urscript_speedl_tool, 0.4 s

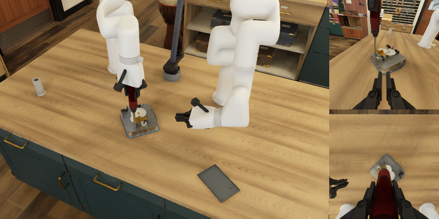R -130 726 901, -2 100 -2, -90 -1 43, 36. L 76 861 888, -92 27 28, 27 -9 96, 8. Camera 1739, 0 68 74, 100 0 0

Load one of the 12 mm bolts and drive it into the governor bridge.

speedl(in_tool([0.000, 0.000, 0.001, 0.00, 0.00, 0.00]), a=5) # right
rq_move(197) # right
speedl(in_tool([0.000, 0.000, 0.000, 0.00, 0.00, 0.00]), a=5) # left
rq_move(229) # left
